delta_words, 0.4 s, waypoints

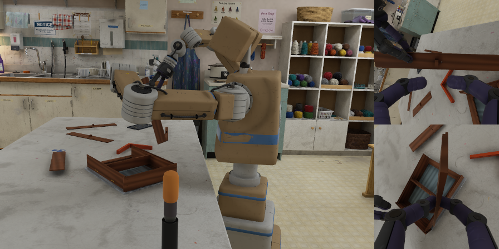R -154 198 1432, -49 83 -25, 26 42 87, 0, tips 0 -6 144, 0 8 145. L -161 217 1325, 26 42 87, 38 79 -49, 25, tips 0 21 130, 0 -21 130. Base. Camera 506, 1 23 97, 100 -3 0

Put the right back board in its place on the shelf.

R right 0t500522487i500462471 L right 19 down 36 away 76 tipaway 1 cw 5 tipleft 2 open 1t500501500i500500500 B500500500
